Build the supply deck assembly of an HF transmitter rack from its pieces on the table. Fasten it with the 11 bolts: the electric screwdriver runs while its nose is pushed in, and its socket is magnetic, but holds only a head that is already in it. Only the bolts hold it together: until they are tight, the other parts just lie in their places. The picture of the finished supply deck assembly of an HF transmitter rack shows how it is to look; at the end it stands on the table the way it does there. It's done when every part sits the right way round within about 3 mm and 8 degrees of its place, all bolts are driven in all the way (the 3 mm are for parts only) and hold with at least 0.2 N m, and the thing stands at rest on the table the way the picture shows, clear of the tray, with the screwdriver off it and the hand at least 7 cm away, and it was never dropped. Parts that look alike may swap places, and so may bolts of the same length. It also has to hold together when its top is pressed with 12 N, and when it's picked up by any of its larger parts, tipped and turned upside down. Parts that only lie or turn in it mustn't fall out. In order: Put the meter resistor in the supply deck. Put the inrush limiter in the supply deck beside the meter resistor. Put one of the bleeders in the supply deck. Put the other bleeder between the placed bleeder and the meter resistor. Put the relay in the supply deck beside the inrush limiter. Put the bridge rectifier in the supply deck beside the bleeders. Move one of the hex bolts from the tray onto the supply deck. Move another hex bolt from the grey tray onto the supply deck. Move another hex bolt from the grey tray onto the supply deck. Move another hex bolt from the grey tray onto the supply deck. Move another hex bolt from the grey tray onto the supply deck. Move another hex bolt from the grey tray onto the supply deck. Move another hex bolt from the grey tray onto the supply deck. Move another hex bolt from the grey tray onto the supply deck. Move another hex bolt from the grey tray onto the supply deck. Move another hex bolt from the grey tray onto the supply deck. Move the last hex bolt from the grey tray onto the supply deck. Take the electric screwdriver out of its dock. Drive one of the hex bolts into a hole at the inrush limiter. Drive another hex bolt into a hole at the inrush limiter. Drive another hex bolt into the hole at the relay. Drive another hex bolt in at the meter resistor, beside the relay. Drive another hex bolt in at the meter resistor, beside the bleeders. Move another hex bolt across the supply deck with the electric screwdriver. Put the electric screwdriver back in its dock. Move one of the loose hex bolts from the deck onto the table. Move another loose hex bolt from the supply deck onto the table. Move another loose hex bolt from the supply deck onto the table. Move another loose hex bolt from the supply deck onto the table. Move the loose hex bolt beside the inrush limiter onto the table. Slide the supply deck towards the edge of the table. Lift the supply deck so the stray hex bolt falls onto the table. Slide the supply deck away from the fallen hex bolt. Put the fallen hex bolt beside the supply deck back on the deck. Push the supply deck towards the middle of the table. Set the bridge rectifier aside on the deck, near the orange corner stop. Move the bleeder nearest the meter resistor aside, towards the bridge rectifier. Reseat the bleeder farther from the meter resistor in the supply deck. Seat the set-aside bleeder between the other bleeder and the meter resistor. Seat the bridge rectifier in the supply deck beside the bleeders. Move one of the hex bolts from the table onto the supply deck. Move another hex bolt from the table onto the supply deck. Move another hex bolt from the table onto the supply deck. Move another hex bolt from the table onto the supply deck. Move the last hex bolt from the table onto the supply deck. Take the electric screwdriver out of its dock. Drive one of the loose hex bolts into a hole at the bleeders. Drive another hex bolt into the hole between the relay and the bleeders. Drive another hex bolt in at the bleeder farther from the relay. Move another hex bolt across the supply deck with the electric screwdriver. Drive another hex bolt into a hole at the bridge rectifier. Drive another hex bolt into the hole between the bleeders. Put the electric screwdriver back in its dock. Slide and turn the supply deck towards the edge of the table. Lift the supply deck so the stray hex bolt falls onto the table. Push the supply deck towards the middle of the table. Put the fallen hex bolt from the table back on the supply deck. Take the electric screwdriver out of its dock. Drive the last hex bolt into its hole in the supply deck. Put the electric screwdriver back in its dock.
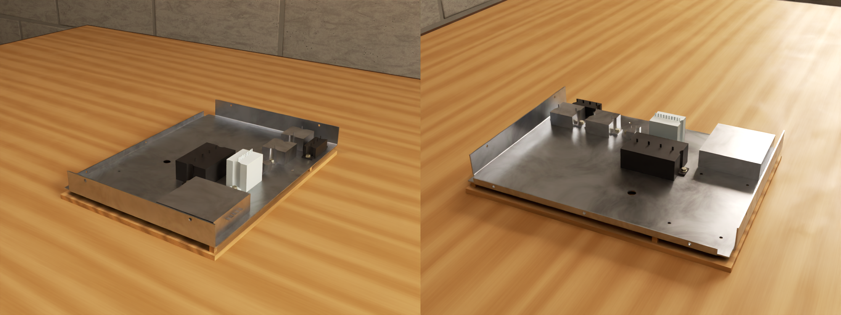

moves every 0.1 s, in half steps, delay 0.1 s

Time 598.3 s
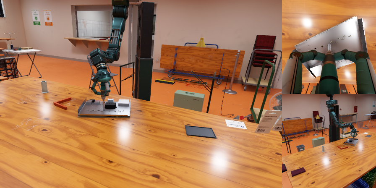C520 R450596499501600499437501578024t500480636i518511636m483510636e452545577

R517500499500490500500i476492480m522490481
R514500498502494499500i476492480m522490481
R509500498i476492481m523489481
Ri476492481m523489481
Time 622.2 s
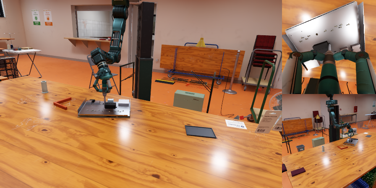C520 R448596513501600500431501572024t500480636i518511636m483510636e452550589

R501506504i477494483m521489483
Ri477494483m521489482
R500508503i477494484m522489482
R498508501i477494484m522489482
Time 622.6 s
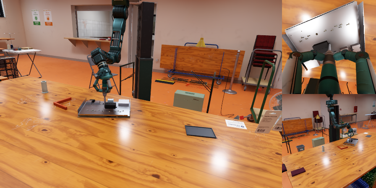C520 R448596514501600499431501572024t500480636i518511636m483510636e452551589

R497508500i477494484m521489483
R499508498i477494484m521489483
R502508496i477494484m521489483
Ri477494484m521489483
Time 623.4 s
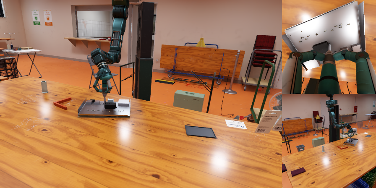C520 R448597514501600500431501572024t500480636i518511636m483510636e452550589

Ri477494484m521489483
Ri477494484m521489483
Ri477494484m521489483
Ri477494484m521489483
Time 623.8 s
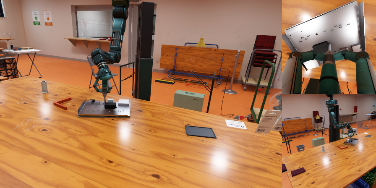C520 R448597514501600499431501572024t500480636i518511636m483510636e452551589

R501502502i477494484m521489483
R501500502i477494484m521489483
R501498502i477494484m522489482
R501498502i477494484m522489482
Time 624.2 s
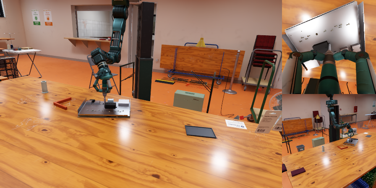C520 R448596514501600499431501572024t500480636i518511636m483510636e452551589

Ri477494484m522489482
Ri477494484m522489482
Ri477494484m522489482
Ri477494483m522489481
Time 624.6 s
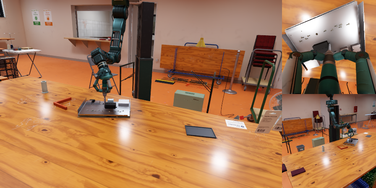C520 R448596514501600499431501572024t500480636i518511636m483510636e452551590

Ri477494483m522489481
Ri477494484m522489482
Ri477494484m522489482
Ri477494484m522489482
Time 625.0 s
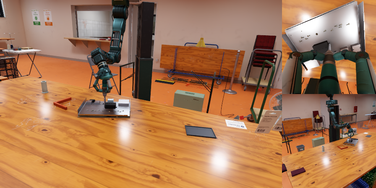C520 R448596514501600499431501572024t500480636i518511636m483510636e452551590

Ri477494484m522489481
Ri477494484m522489481
Ri477494484m522489481
Ri477494484m522489482
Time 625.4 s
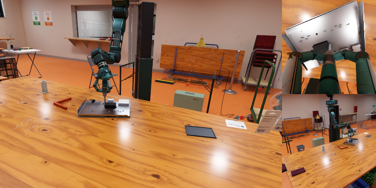C520 R448596514501600499431501572024t500480636i518511636m483510636e452551590

Ri477494484m522489482
Ri477494484m522489481
Ri477494484m522489481
Ri477494484m522489481
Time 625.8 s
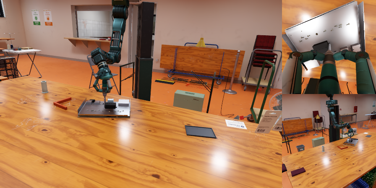C520 R448596514501600499431501572024t500480636i518511636m483510636e452551590

Ri477494484m522489481
Ri477494484m522489481
Ri477494484m522489481
Ri477494484m522489481
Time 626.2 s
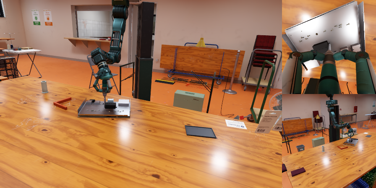C520 R448596514501600499431501572024t500480636i518511636m483510636e452551590

Ri477494484m522489481
Ri477494484m522489481
Ri477494484m522489481
Ri477494484m522489481
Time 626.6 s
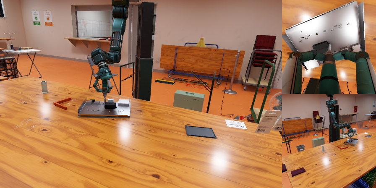C520 R448596514501600499431501572024t500480636i518511636m483510636e452551590

Ri477494484m522489481
Ri477494484m522489481
Ri477494484m522489481
Ri477494484m522489481
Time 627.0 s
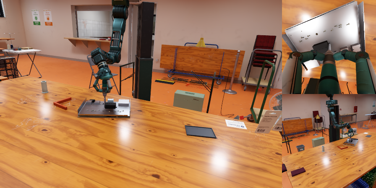C520 R448596514501600499431501572024t500480636i518511636m483510636e452551590

Ri477494484m522489481
Ri477494484m522489481
Ri477494484m522489481
Ri477494484m522489481
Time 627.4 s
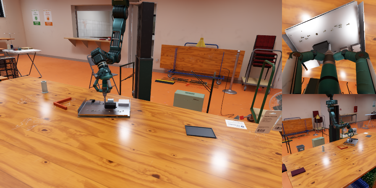C520 R448596514501600499431501572024t500480636i518511636m483510636e452551590

Ri477494484m522489481
Ri477494484m522488481
Ri477494484m522488481
R500502500i477494484m522489481
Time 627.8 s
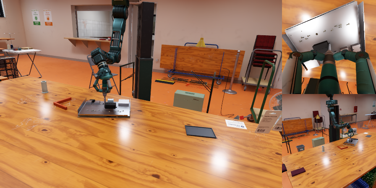C520 R448596514501600499431501572024t500480636i518511636m483510636e452551590

R500504500i477494484m522489482
R500508500i477494484m521489482
R499512498i477494484m521489482
R499512498i478494484m521489482
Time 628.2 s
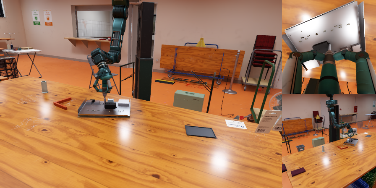C520 R448597514501600499431501572024t500480636i518511636m483510636e452551589

R500512500i478494484m521489483
R500512500i478494484m520489483
R500512500i478494484
Ri478494484m521489483
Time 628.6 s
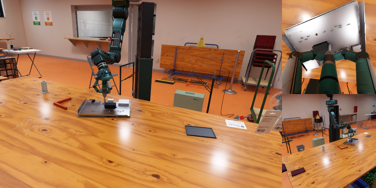C520 R448598514501600499431501572024t500480636i518511636m483510636e452550589

Ri478494485m520489484
R500510500i478494485m520489484
Ri478494485m520489484
Ri478494484m520489483
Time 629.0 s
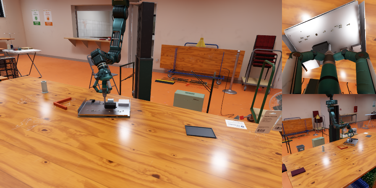C520 R448598513501600500431501572024t500480636i518511636m483510636e452550589

R500510500i478494484m520489483
Rt500511493i478494485m523488481
Ri478494485m523488481
Ri478494485m521489482
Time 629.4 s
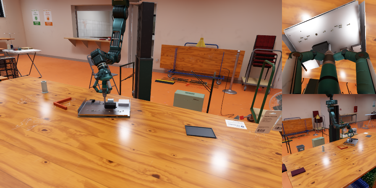C520 R448598514501600500430501572024t500479636i518511636m484509635e452550589

Ri478494485m520489484
Ri478494485m521489483
Ri478494485m521488482
Ri478494485
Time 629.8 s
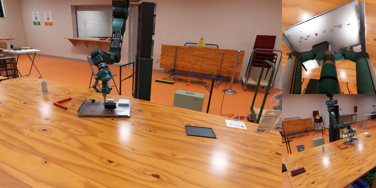C520 R448598514501600500431501572024t500479636i518511636m484509635e452550589

Ri478494485m521489483
R502506499i478494485
R502502499i478494485
R502500499i478494485m521488482
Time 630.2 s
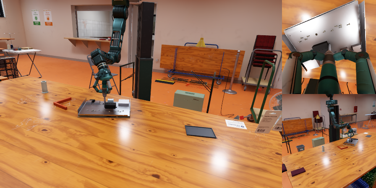C520 R448597514501600500431501572024t500479636i518511636m484509636e452550589

R503498500i478494485
R503498500t500512492i478494485
Ri478494485m522488481
Ri478494485
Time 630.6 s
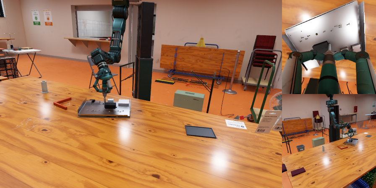C520 R448597514501600500431501572024t500479636i519511636m484509636e452551589

Ri478494485m521488482
Ri478494485
Ri478494485
Ri478494485m521488481
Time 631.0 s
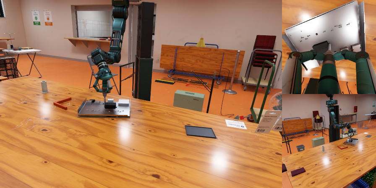C520 R448597514501600500431501572024t500479636i519511636m484509636e452551589

Ri478494485
R500498500i478494485
R500496500i478494485
R500490500i478494485
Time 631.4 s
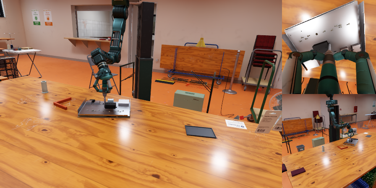C520 R448597514501600500431501572024t500479636i519511636m484509636e452551589

R501480502i478494485
R504466499i478494485m521488481
R509462495i478494485
R526464484i478494485
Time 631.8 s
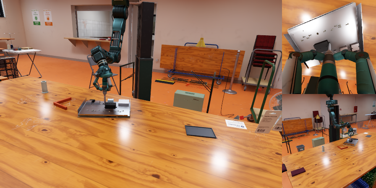C520 R449592514501600499431501572024t500479636i519511636m484509636e452550589

R541468471i478493485
R555478462i478493484
R566488461i478493484
R565494462i478493484
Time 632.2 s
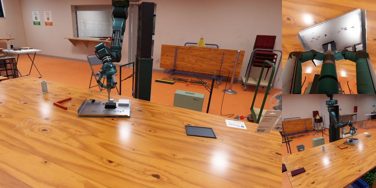C520 R458587507501600500431501572024t500479636i519511636m484509636e454548584

R556498464i478493484
R539498472i478493484
R524498482i478493485
R512498493i478493485
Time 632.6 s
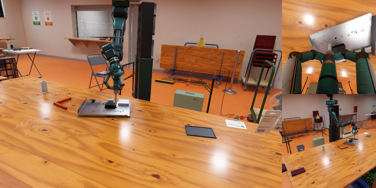C520 R469587501501600500431501572024t500479636i519511636m484509636e458545577

R503498497i478493485
Ri478493485
Ri478493485m521488482
Rt500513491i478493485
Ri478493485
Ri478493485
